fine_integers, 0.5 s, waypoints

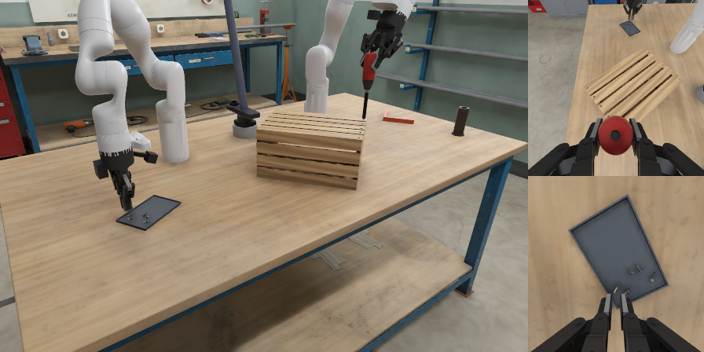R 356 -589 52, 0 1 -100, 100 2 0, 11. L 475 149 344, 0 -55 -83, -100 1 0, 37. Camera 1245 -787 534, -73 52 -44, 58 82 0
35646,-58941,5205,-21924,-22407,-69,1101,47545,14933,34445,18748,-19004,5713,3687

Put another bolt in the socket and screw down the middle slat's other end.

35814,-57967,4392,-21921,-22422,-67,1100,47539,15009,33844,18761,-19002,5697,2706
